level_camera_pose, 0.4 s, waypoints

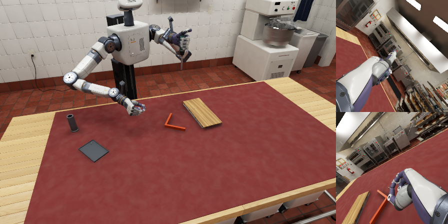R -135 708 988, 95 32 5, 6 -2 -100, 0, tips 18 40 105, 19 53 107, 6 45 63, -10 43 56, -22 42 51. L 67 341 1093, -21 -4 -98, -98 5 21, 0, tips 66 -95 79, 22 -45 77, 5 -42 76, -11 -40 75, -29 -46 77. Base. Camera 833, 0 59 81, 100 0 0
R466677497595532505506498400000t500500500i500500500m500500500r500500500l500500500 L517585523479496402402505521000t500500500i500500500m500500500r500500500l500500500 B500500500

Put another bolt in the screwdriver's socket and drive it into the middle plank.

R482673510590509543543498410000t501503498i501496498 L517585523479497402402505521000t498499500i500499496m500499497r500499497l500500499
